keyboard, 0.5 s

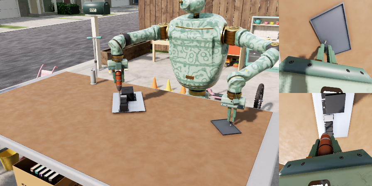R -134 486 1422, 0 100 -2, 98 0 22, 35. L 453 627 1180, 0 100 0, -89 -1 45, 11. Base. Camera 662, -1 37 93, 100 3 0

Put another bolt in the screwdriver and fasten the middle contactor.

R> d1 f5 x35
